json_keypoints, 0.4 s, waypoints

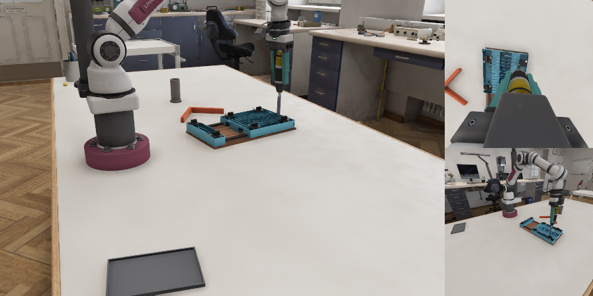R 516 38 926, 10 2 -99, 22 -97 0, 33. Camera -106 -1009 1186, 35 86 -38, 93 -38 0
{"arm": {"points": [503.5, 35.0, 1045.6, 509.9, 64.0, 926.3, 521.8, 11.9, 926.3]}}

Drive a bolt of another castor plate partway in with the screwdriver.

{"arm": {"points": [503.7, 34.5, 1037.5, 513.7, 47.6, 918.2, 518.3, 27.3, 918.2]}}
